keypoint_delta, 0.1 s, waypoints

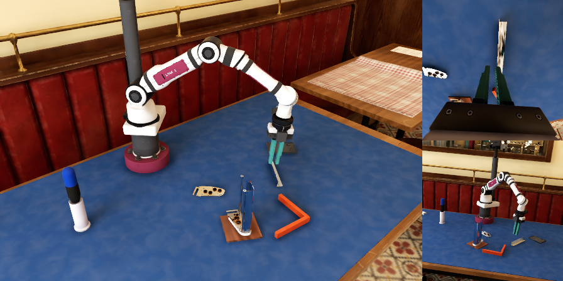R 218 725 1047, -9 100 -2, 100 9 1, 12. Camera 804, 0 52 85, 100 0 0

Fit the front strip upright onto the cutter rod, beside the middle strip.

R509515524495498486495500489
